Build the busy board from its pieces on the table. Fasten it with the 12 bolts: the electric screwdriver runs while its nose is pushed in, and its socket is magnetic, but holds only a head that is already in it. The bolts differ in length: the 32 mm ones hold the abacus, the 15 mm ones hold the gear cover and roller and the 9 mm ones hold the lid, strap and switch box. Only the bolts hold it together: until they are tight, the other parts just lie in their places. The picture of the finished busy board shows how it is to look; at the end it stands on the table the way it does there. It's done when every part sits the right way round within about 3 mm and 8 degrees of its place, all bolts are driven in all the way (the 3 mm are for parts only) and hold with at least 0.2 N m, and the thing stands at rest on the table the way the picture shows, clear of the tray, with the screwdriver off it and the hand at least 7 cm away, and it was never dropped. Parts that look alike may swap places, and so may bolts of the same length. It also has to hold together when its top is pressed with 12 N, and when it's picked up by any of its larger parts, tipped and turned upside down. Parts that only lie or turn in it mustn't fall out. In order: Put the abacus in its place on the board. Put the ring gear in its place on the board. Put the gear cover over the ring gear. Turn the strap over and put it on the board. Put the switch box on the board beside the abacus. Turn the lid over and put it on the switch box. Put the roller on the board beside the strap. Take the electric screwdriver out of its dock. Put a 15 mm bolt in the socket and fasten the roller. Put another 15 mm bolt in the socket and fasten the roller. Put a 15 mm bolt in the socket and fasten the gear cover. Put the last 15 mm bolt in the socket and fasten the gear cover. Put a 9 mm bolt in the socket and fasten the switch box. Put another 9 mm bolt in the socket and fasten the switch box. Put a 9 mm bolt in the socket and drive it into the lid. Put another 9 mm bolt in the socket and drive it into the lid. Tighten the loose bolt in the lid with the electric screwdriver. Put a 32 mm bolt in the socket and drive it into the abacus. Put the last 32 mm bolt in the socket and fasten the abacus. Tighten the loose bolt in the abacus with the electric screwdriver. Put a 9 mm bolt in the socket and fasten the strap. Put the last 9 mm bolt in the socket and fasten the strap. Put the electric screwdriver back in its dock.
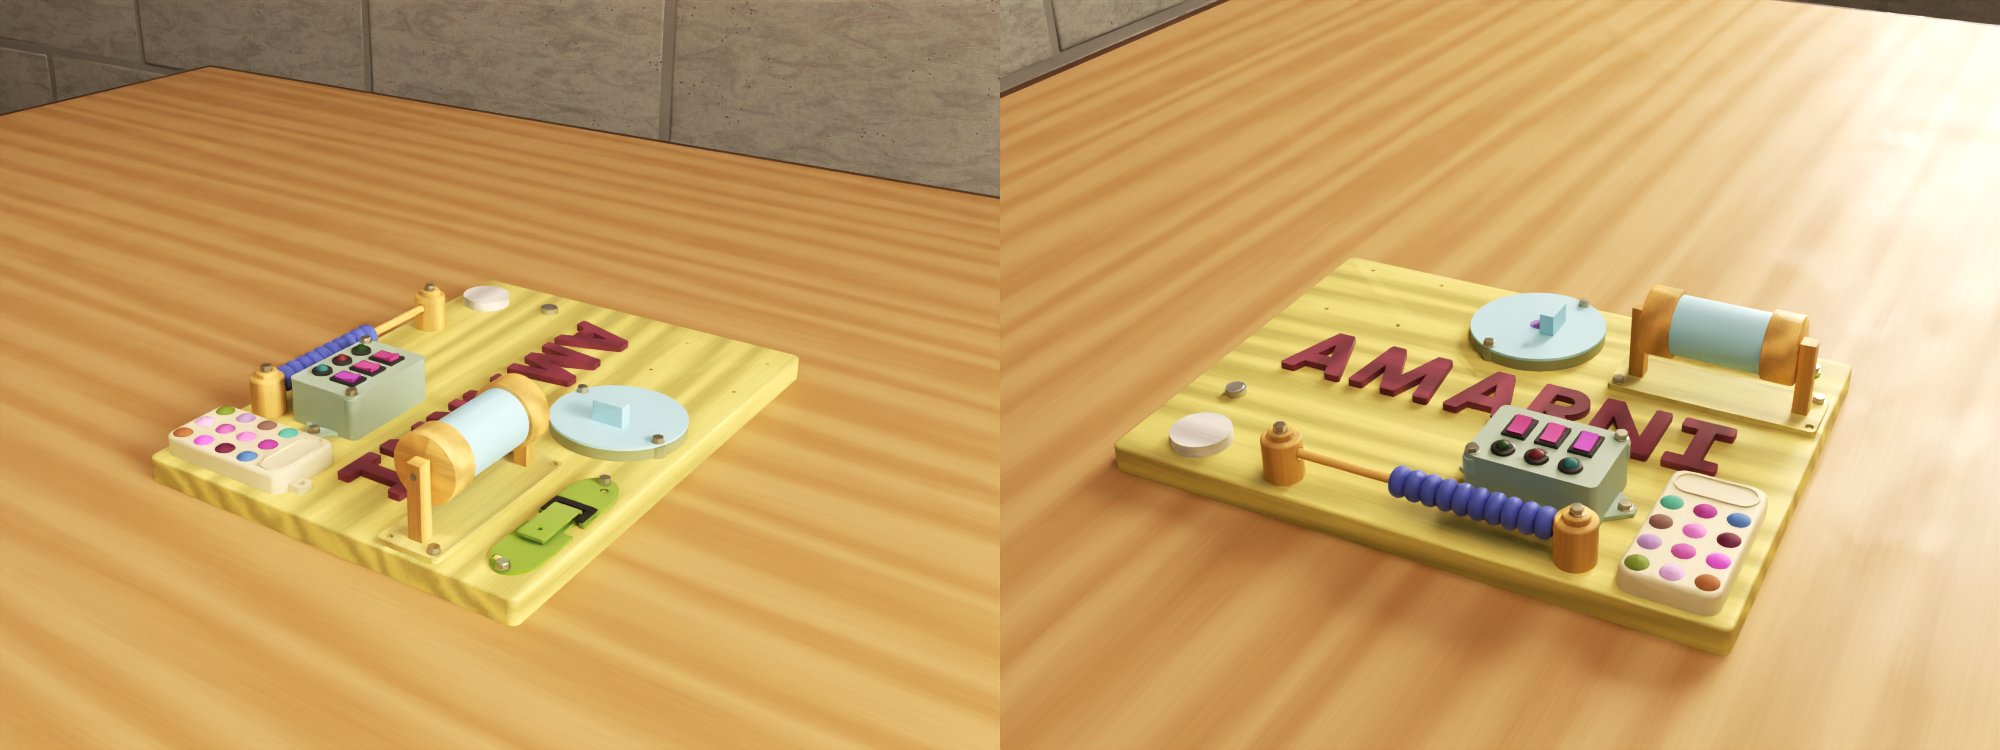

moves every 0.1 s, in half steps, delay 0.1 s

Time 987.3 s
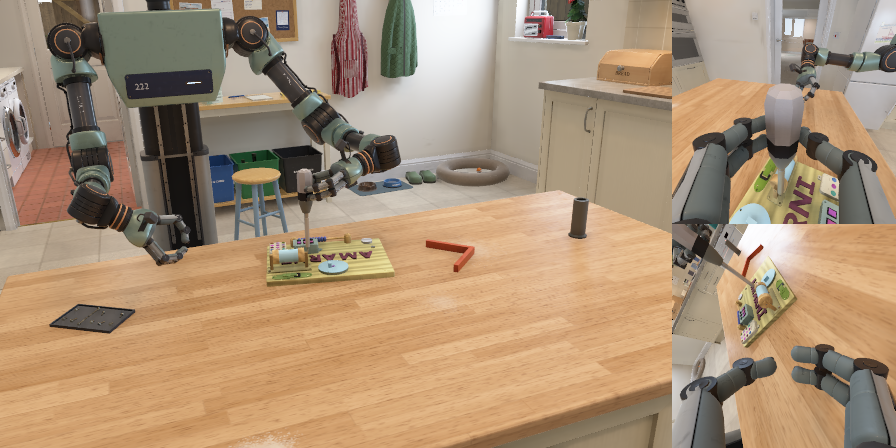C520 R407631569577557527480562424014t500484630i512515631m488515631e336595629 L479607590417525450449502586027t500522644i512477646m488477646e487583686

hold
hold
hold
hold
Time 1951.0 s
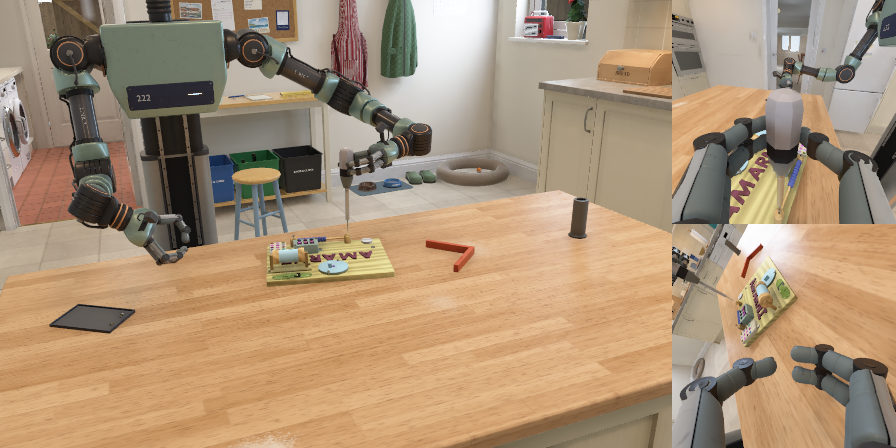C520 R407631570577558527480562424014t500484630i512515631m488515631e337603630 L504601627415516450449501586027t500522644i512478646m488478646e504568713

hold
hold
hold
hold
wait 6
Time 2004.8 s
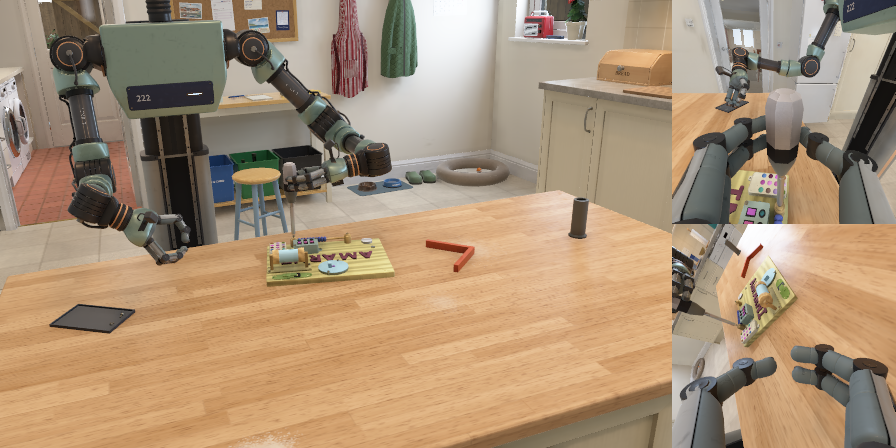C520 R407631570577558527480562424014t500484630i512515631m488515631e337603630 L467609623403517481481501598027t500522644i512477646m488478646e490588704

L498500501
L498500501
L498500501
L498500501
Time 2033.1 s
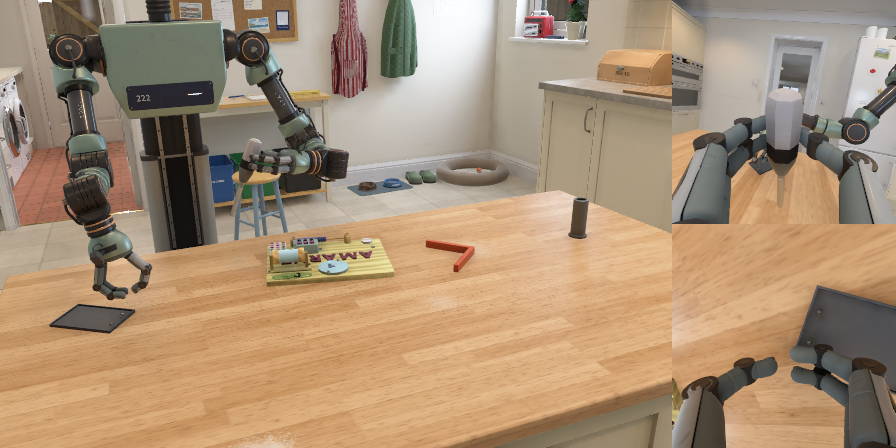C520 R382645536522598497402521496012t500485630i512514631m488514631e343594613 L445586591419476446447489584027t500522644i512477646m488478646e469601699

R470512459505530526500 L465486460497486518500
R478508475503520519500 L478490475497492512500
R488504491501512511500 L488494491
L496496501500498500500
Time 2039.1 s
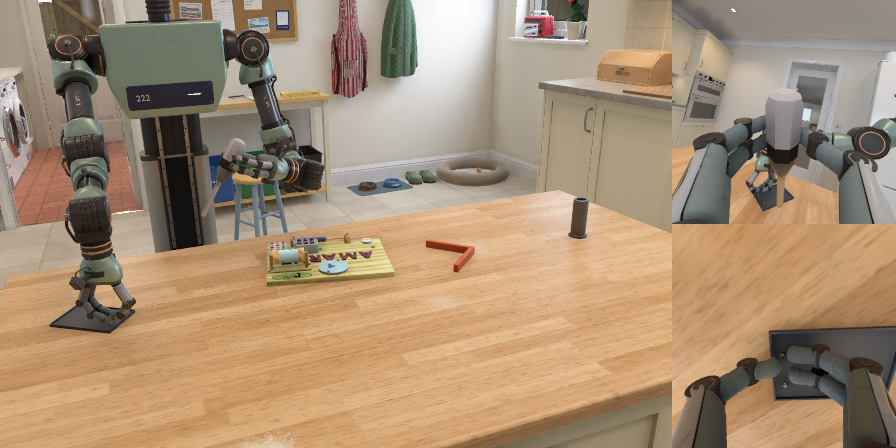C520 R375653526500600500403500524004t500490627i512510629m488511629e347581600 L437583581430465437440482578027t500522644i512477646m488478646e454606693

R499502502500500500500t500495504i500504503
R497498503
R493498504
R490500506
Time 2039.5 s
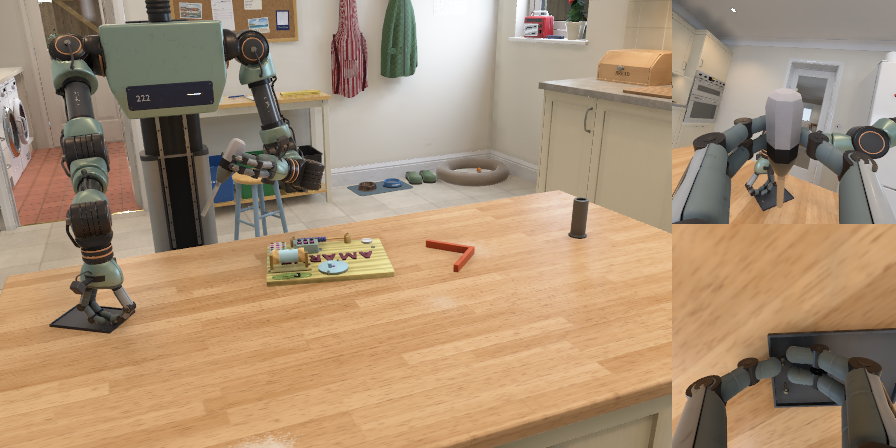C520 R374655526500600500403500525006t500488629i512511630m488511631e347581600 L437583581430465438440482578027t500522644i512477646m488478646e454606693

R491498504
R493496504
R493496504
R490498506
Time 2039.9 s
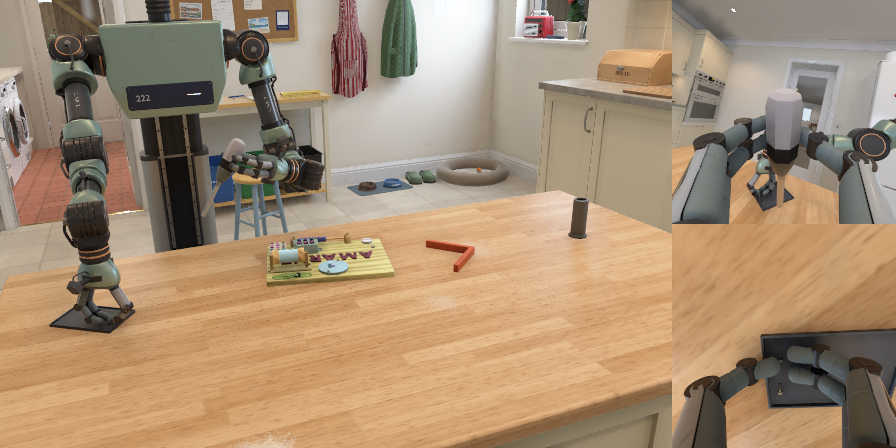C520 R373655527500600500403500525007t500487629i512511631m488511631e346583601 L437583581430465438440482578027t500522644i512477646m488478646e454606693

R491498504
R493496504
R497492503i500501500
R499488502500494500500
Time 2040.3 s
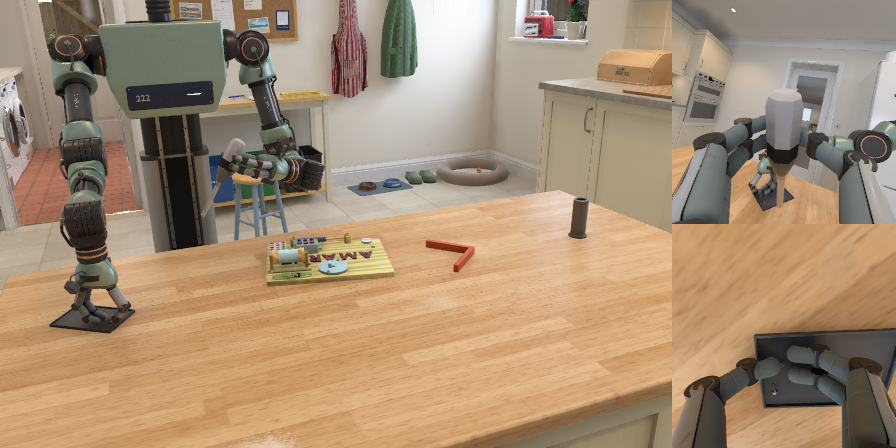C520 R371655527500600500403500525007t500487629i512511631m488511631e345584602 L437583581430465438440482578027t500522644i512477646m488478646e454606693

R501486502500484500500t500499500i500501500m500501500
R501488502500476500500i500501500
R501492502501468498500t500499500i500501500m500502500
R501494502501464498500t500499500i500501500
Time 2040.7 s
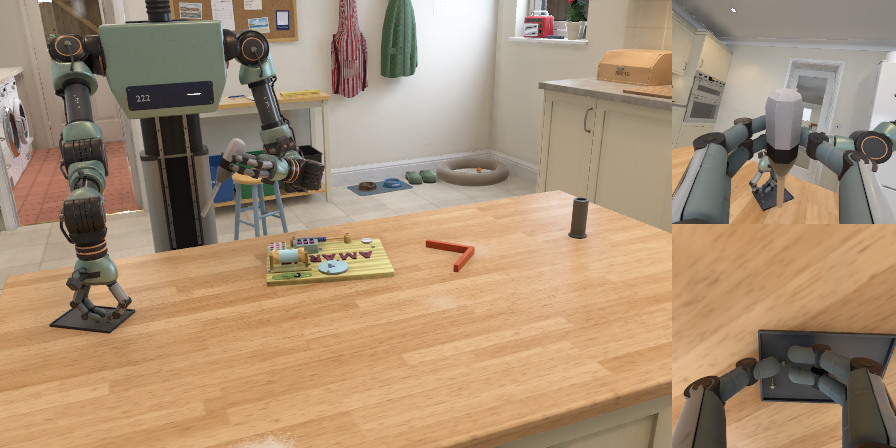C520 R371653527500600500401500514009t500487629i512512631m488512631e345584602 L437583581430465438440482578027t500522644i512477646m488478646e454606693

R499496502501466498500t500499500i500501500
R499496502499464498500t500498500i500501500m500501500
R499496502499464498500i500501500m500501500
R499498502501464498500i500501500
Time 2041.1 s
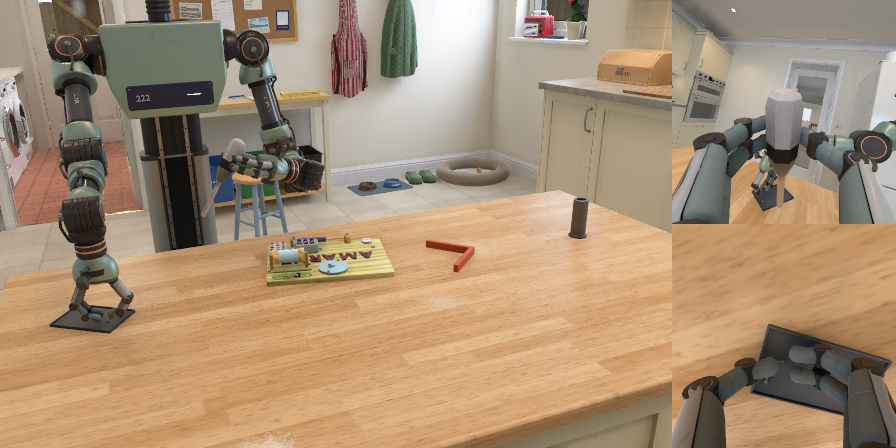C520 R372652527501600500401501487011t500486629i512513631m488513631e345584602 L437583581430465438440482578027t500522644i512477646m488478646e454606693

R499498502500464500500
R499496502498464499500
R499496504499464498500i500501500m500501500
R499496504501464498500
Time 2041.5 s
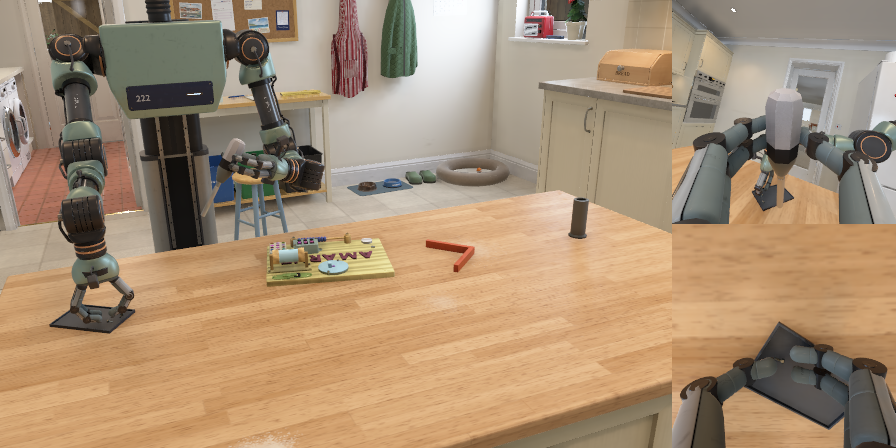C520 R372652526502600500408502460013t500484629i512514631m488514631e345584602 L437583580430465437440482578027t500522644i512477646m488478646e454606693

R499496502501466498500
R499496502501466498500
R499496502499466498500
R499496502499464498500
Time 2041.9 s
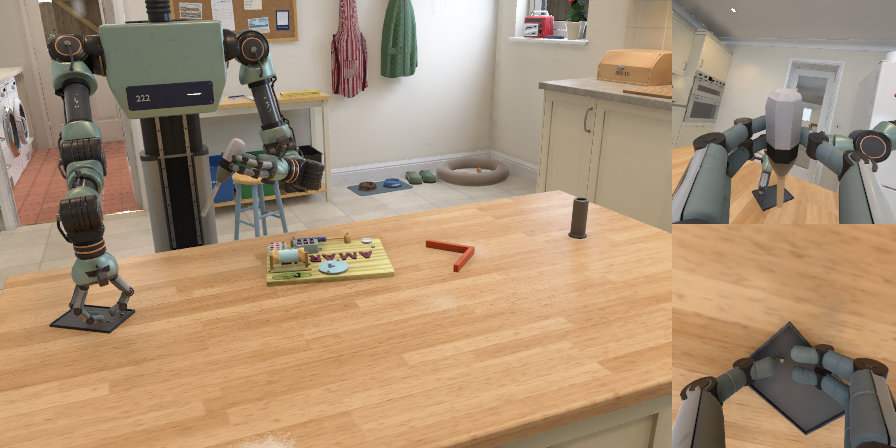C520 R373652526503600501422503438014t500484629i512515631m488515631e344584601 L437583581430465438440482578027t500522644i512477646m488478646e454606693

R499498502498464499500
R499496502498464499500
R501496504499464498500
R499496504499464498500
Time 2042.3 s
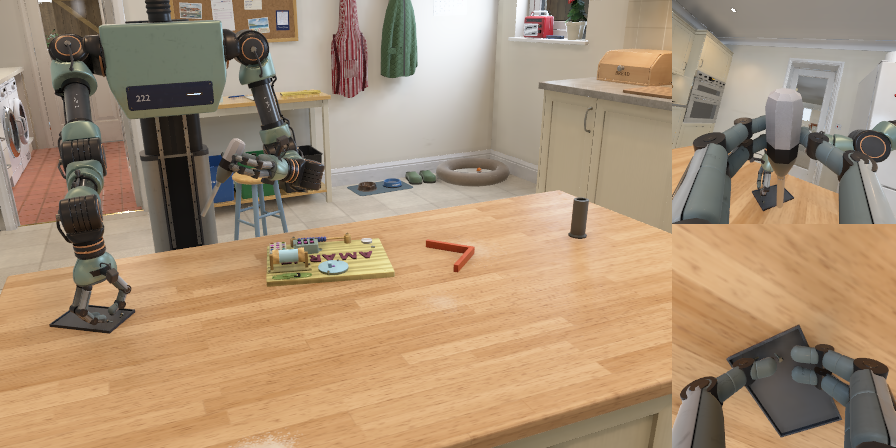C520 R373652526504600501442503419014t500484629i512515631m488515631e344584601 L437583581430465438440482578027t500522644i512477646m488478646e454606693

R499496502499464498500
R499496502499464498500
R499498502499464498500
R499498502498466499500
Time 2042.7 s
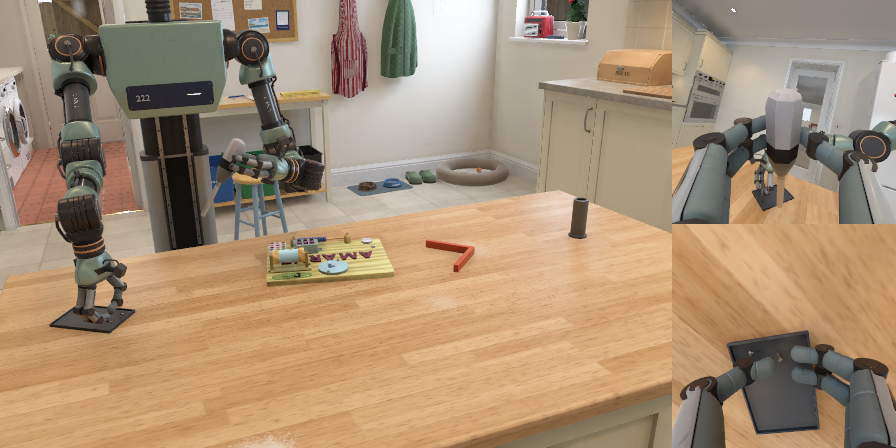C520 R374651526505600501467503406014t500484629i512515631m488515631e344584601 L437583581430465438440482578027t500522644i512477646m488478646e454606693

R499496502498466499500
R501496502499464498500
R499496502499466498500
R499496504499466498500
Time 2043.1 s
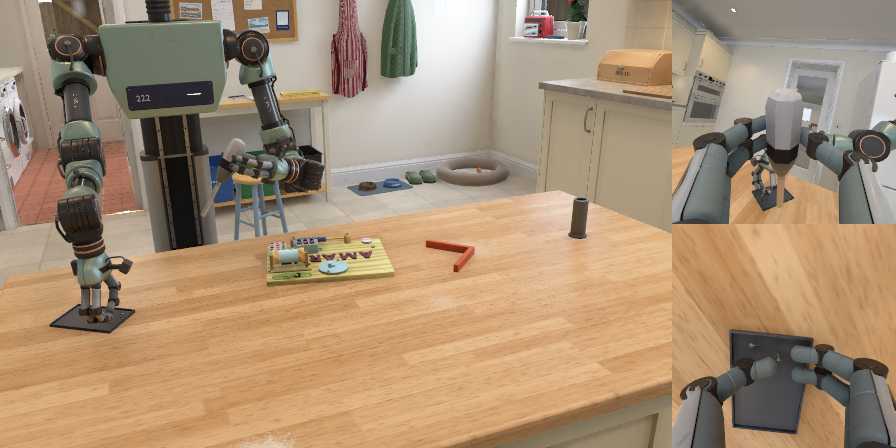C520 R374651526506600502493502400014t500484629i512515631m488515631e344583601 L437583581430465438440482578027t500522644i512477646m488477646e454606693

R499496504499464498500
R499496502499464498500
R501496502499464498500
R501496502499464498500
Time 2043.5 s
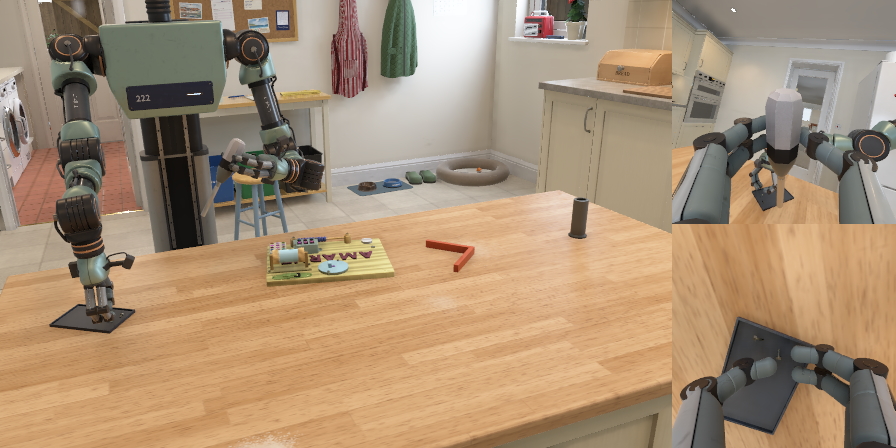C520 R375651526507600503520501402014t500484629i512515631m488515631e344583600 L437583581430465438440482578027t500522644i512477646m488478646e454606693

R499498504497466497500
R499498504497466497500
R499498504499464498500
R500494500499464498500
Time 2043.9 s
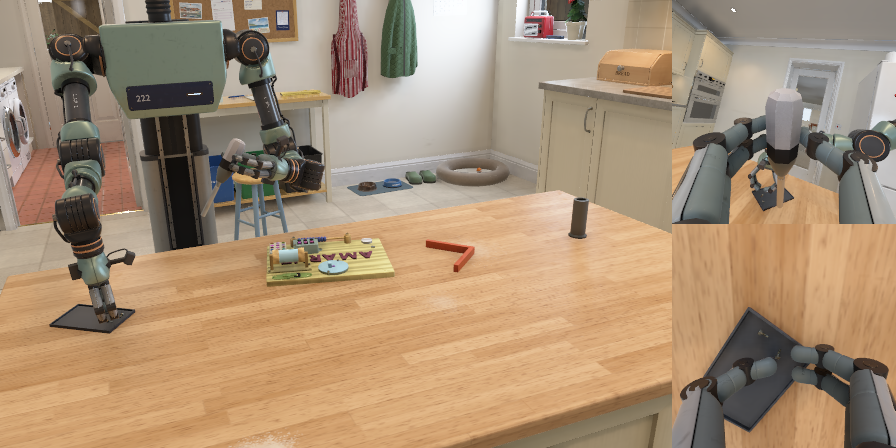C520 R375651527508600503545499411014t500484629i512515631m488515631e344583601 L437583581430465438440482578027t500522644i512477646m488477646e454606693

R499496502496464499500
R501496504497464497500
R501496504497466497500
R499496502497466497500
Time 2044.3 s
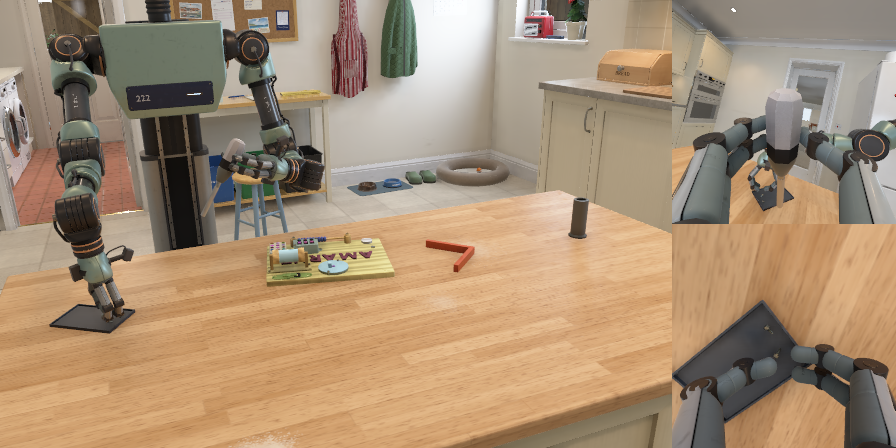C520 R376651527509600503568496427014t500484629i512515631m488515631e344583600 L437583580430465437440482578027t500522644i512477646m488477646e454606693

R499498502499464498500
R499496502497464497500
R499496502497466497500
R499498504497464497500
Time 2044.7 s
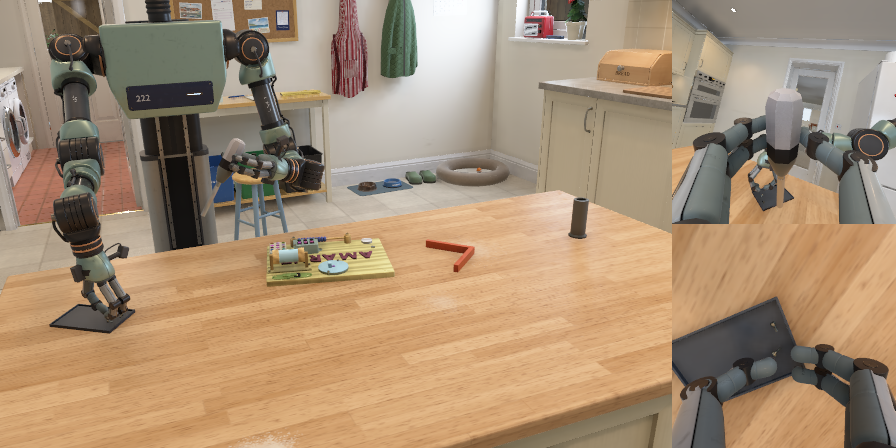C520 R376650527510599504585493448014t500484629i512515631m488515631e343583600 L437583581430465437440482578027t500522644i512477646m488478646e454606693

R499496502497464497500
R499496504496466499500
R499496502496466499500
R501498502497466497500
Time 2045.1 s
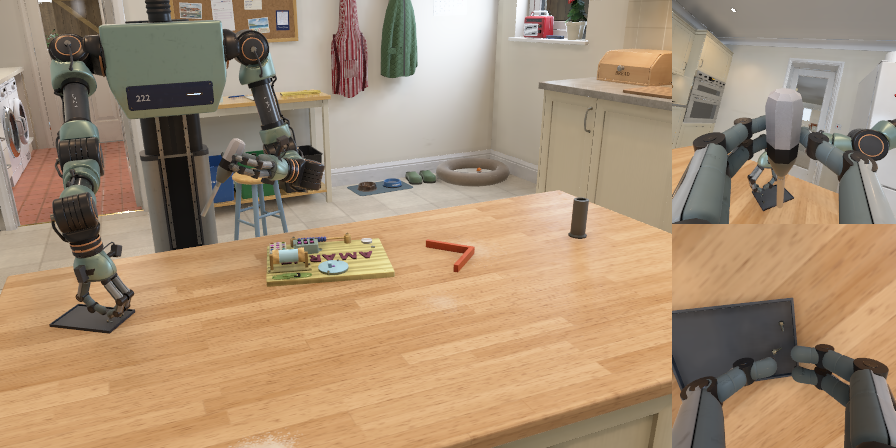C520 R376650527511599504596491472014t500484629i512515631m488515631e343583600 L437583581430465438440482578027t500522644i512477646m488477646e454606693

R501496502497464497500
R499496502497464497500
R499496502497466497500
R499496504497464497500
